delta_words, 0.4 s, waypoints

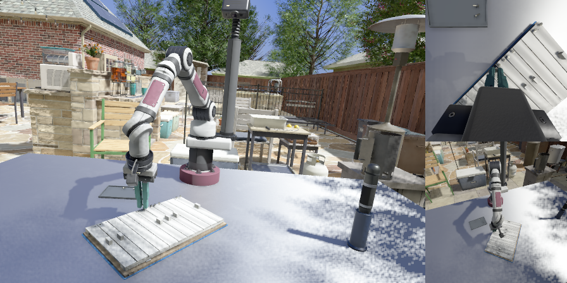R -177 353 711, -1 95 31, 100 3 -5, 6. Camera 396, 2 21 98, 100 -7 0

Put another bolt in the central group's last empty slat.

R down 4 near 1 close 6
